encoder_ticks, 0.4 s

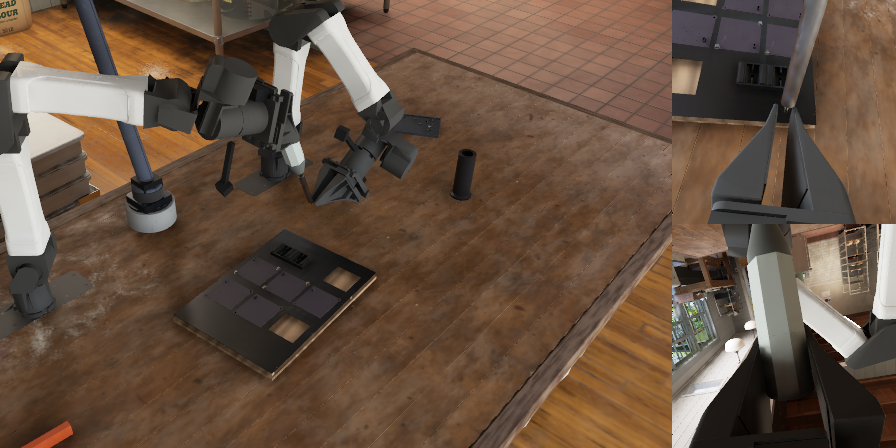R joints 47 1 97 14 48 -15, 293 103 275, -2 96 -28, -100 -2 1, 34. L joints -13 7 131 60 34 68, 292 184 100, 0 -84 -54, -100 0 0, 12. Camera 1034 -653 883, -51 62 -60, 75 66 4
2579,2064,3149,2210,2589,1877,34,1905,2128,3542,2734,2440,2818,12

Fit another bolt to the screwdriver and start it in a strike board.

2579,2064,3149,2211,2588,1877,24,1900,2132,3536,2746,2443,2808,12
